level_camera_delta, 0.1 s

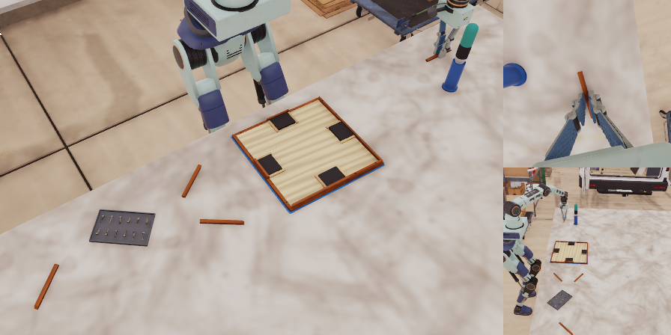R 617 1078 1370, 0 100 0, -53 0 85, 9. Base. Camera 1099, -1 78 63, 100 1 0

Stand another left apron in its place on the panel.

R500498500500500500491
